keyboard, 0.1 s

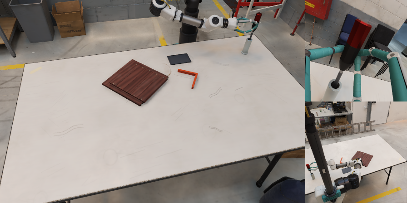R 674 797 1346, 99 11 8, 7 10 -99, 19, tips 0 -35 198, 9 3 196, 0 4 198. Base. Camera 1783, 1 76 66, 100 -1 0

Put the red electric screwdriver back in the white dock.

> f7 s1 x1
